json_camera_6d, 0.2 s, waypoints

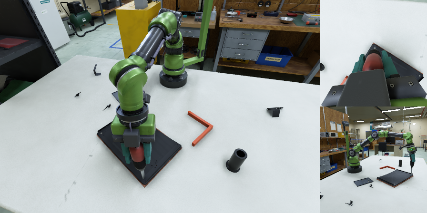R -58 134 409, 2 87 50, -100 0 3, 41. Camera 542, -2 -73 -69
{"arm": {"position": [-0.058, 0.134, 0.409], "rotation": [-0.030, 0.499, -0.866, -0.999, -0.001, 0.034], "gripper": 0.041}}

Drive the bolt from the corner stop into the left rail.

{"arm": {"position": [-0.058, 0.134, 0.410], "rotation": [-0.030, 0.498, -0.867, -0.999, -0.001, 0.034], "gripper": 0.031}}
